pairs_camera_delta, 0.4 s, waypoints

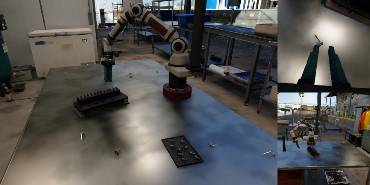R -192 -77 1227, 2 100 -1, -71 1 -70, 21. Camera 480, -2 -92 -40

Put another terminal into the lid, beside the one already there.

position x=-6 y=+7 z=-3 rotation rx=+6.6 ry=-16.4 rz=-11.9
